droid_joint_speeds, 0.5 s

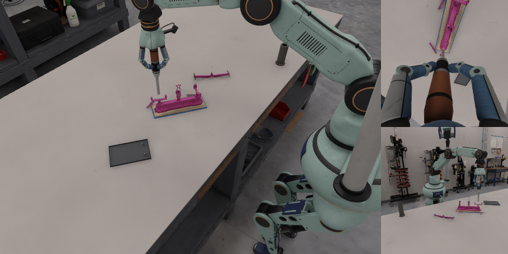R joints -15 46 48 -3 78 -114, 623 161 233, 0 -2 -100, -64 77 -1, 22, tips 0 -25 144, 14 7 142, -14 7 142. Torso joints 253. Base. Camera -13 787 836, 42 -55 -73, -80 -60 -1

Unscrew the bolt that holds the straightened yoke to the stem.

[0.00, 0.00, 0.01, 0.01, -0.02, 1.25, 0.95, 0.000, 0.000, 0.000, 0.000, 0.000, 0.000, 0.000, 0.000, 0.000, 0.000, 0.000, 0.000, 0.000]
